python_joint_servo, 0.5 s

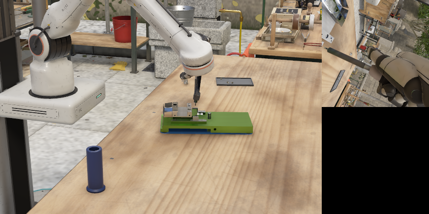R joints 21 39 87 -64 -139 21, 622 60 962, 44 86 -25, -88 47 4, 0, tips 93 135 113, 31 49 92, 8 50 79, -17 49 74, -40 56 85. Torso joints 412. Base. Camera 948 -1615 1415, -27 90 -34, 96 29 0
arm.servo_j([0.368, 0.679, 1.516, -1.121, -2.428, 0.363])
arm.gripper.move(0.000)
arm.move_thumb(0.093, 0.135, 0.113)
arm.move_index(0.031, 0.049, 0.092)
arm.move_middle(0.008, 0.050, 0.079)
arm.move_ring(-0.017, 0.049, 0.074)
arm.move_little(-0.040, 0.056, 0.085)
torso.move(0.412)
base.move(0.000, 0.000, 0.000)

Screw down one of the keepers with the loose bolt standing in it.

arm.servo_j([0.263, 0.531, 1.582, -1.465, -2.076, 0.190])
arm.move_thumb(0.091, 0.136, 0.113)
arm.move_index(0.031, 0.051, 0.089)
arm.move_middle(0.008, 0.053, 0.079)
arm.move_ring(-0.017, 0.050, 0.072)
arm.move_little(-0.040, 0.056, 0.084)
